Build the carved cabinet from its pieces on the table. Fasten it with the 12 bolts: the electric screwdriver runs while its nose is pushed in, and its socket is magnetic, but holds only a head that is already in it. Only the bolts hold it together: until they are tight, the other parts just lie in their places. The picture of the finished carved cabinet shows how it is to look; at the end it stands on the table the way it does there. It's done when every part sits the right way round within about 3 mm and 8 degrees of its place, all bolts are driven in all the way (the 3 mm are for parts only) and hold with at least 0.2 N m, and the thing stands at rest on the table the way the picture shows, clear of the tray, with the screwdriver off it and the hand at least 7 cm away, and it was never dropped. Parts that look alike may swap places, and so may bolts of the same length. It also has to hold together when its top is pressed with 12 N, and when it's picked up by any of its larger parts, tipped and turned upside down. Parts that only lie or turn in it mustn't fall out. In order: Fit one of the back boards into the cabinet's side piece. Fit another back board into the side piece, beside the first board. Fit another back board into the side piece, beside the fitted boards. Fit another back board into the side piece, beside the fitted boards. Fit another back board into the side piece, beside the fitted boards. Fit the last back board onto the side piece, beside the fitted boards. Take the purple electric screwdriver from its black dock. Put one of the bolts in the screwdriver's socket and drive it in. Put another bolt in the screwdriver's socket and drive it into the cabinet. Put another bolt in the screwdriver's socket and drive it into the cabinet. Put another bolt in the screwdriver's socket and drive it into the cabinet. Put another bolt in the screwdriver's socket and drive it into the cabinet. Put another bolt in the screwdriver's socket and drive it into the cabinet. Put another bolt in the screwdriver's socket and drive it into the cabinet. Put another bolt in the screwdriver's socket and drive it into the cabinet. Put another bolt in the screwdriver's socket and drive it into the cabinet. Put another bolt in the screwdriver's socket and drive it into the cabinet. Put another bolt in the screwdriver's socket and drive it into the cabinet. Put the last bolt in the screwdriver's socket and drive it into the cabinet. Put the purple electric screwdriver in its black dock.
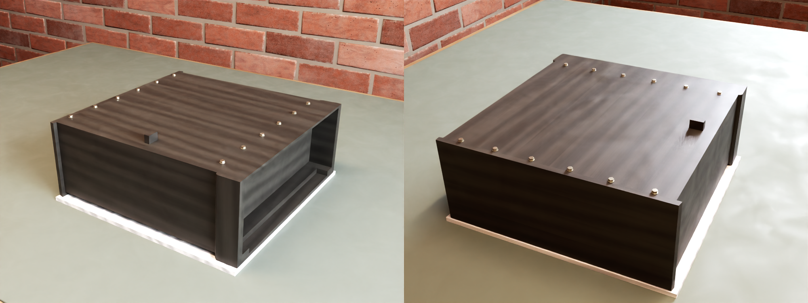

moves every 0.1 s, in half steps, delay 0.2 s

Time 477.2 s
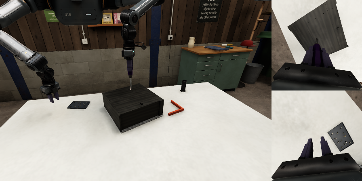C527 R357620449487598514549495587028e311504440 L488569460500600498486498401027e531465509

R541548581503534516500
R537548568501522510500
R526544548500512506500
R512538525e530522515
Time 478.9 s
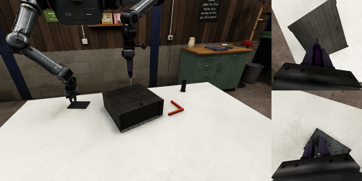C527 R370639476477595523576503565020e332524451 L488569460500600498487497401027e531465509

R499508498500502500500
R501508497
R502508499
R500506500
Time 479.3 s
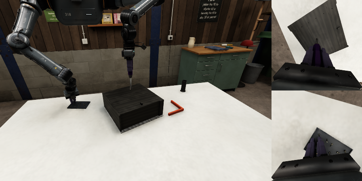C527 R370641476478595523577503564011e332525451 L488569460500600498487497401027e531465509

R500506500
R500506500
R500506500
R500506500
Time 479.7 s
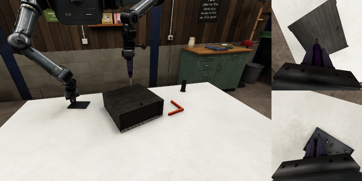C527 R370642475478595523577503564011e333525452 L488569460500600498487498401027e531465509

R500504500
R500504500500500500489
hold
hold
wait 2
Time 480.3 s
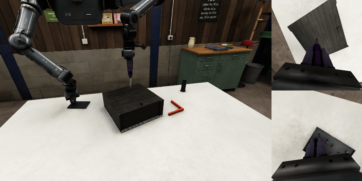C527 R370643475478595523577502564011e333526452 L488569460500600497487497401027e531465509

R500502500
R500502500500500500500
hold
hold
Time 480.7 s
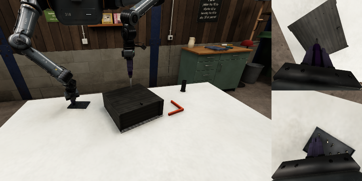C527 R370643475478595523577502564002e333526452 L488569460500600498487498401027e531465509

hold
hold
hold
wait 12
R502494499 L495496497
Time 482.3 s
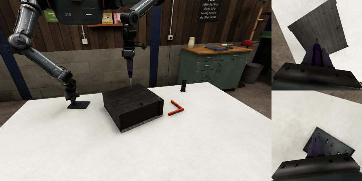C527 R370643475478595524577502564002e333526452 L488569460500600497487497401027e531465509

R505474496 L482492495
R517460486494500494500 L465488490
R536458469485496480500 L449482485
R552462458477494469500e457468478 L433480482
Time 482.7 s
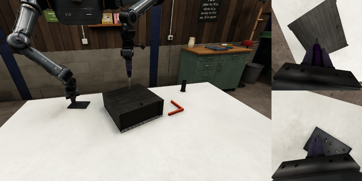C527 R370641475478595523577502564002e332525451 L486568459500600498487498401027e530465508

R559466456471494463500 L418476480
R559470456466494459500 L409478479
R558470458464492459500 L405484478e442494432
R559468456464492459500e455480498 L404488476
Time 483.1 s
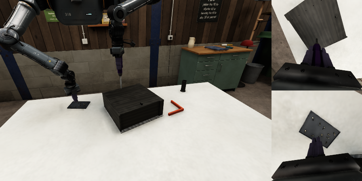C527 R383632466502600504574496567002e323519447 L469563455500600497487497401027e524464497

R560468453464494459500 L405488474
R559470454462494460500 L406490476
R559470456460494460500 L405494478e421492446
R559466454460494460500e507514508 L412496480e419480451
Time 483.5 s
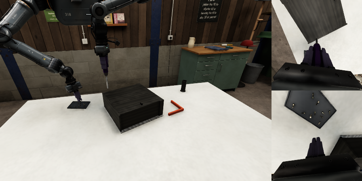C527 R396625455532592478568493573002e314515447 L448561449500600498487498401027e510463483

R556464452460494462500e514522523 L426496480
R557464454459496465500e517534534 L441498481
R553470462463496470500e516546537 L457502491
R546470466472498478500 L473498494
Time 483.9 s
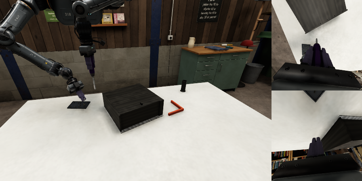C527 R410617445557569456563496577002e314518449 L430560444500600498487498401027e493461472

R534478470483500487500
R525486479492500494500 L499498498
hold
hold
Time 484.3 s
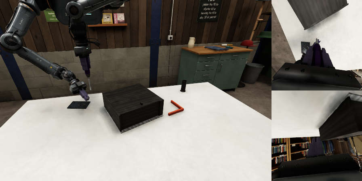C527 R419611438567552446562501578002e318524454 L425560443500600498487498401027e487462469

hold
hold
hold
hold
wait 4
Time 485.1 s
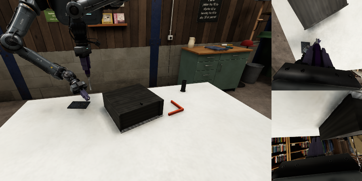C527 R419611438567551446562502578002e319524454 L425560443500600498487498401027e487462469

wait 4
L493498492
L484498482
L476508476500498500500
L475522474
L482530483500498500500
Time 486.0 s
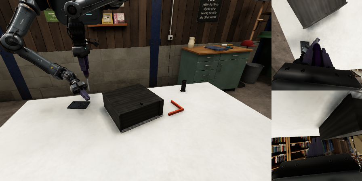C527 R419611438567551446562502578002e319524454 L422561441500600498487498401027e485462468

L491526492
L499516498
hold
hold
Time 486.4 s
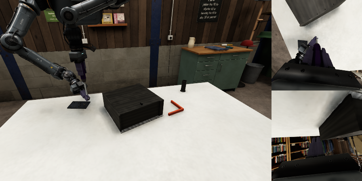C527 R419611438567551446562502578002e319524454 L419566438500600498488498401027e479467466

hold
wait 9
L502502499
L504508499
L506510498
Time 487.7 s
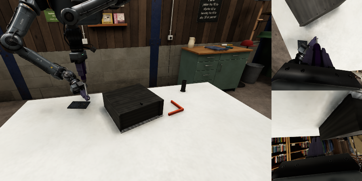C527 R419611438567551446562502578002e319524454 L419567438500600498488498401027e479467466

L504508499
R500498500 L504506499500502500500
L502506499
R499500498499500498500 L500504500
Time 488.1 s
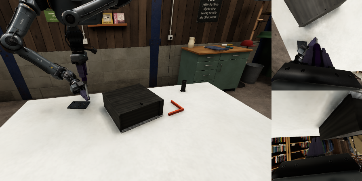C527 R419611438567551446562502578002e319524454 L420569437500600498488498401027e480468467

L500504500
R500500500
L500502500
L500502500
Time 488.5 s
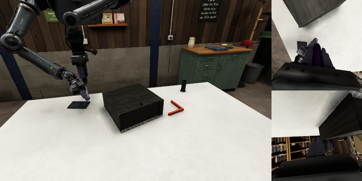C527 R419611438567551446562501578002e319525454 L421571437500600498487498401027e480469467

hold
L500500500
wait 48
R500500500500500500515
R500500500500500500509
hold
hold
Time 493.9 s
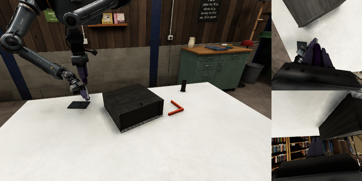C527 R419611438567551446562501578002e319524454 L421571437500600497487497401027e480470467

hold
hold
hold
hold
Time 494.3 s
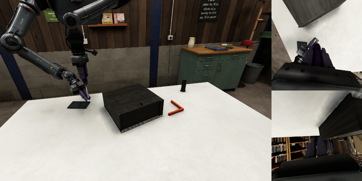C527 R419611438567551446562501578011e319524454 L421571437500600498487498401027e480470467

L500492500
L500480500e502482499
L503476503
L509480508
R494504506 L516488516
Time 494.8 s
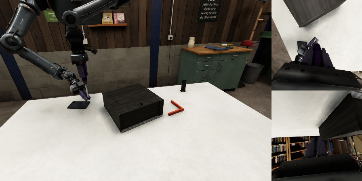C527 R419611438567551446562501578011e319525454 L421569438500600498487498401027e480468467

R480510517503500501500 L523494526
R464516531506502506500 L531496536
R450522541513506513500 L536498545
R443530550520508517509e470492505 L541498550
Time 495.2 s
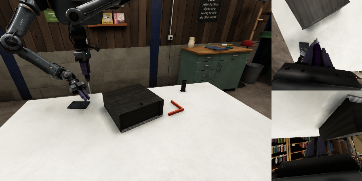C527 R417612439567552446562501578011e317525455 L424567441500600497487497401027e485466468

R434536555524510522500 L544500553
R429536559524512524500 L544502551
R427536561524514524500e468494512 L538506546e541498522
R427536559525514526500 L529514537
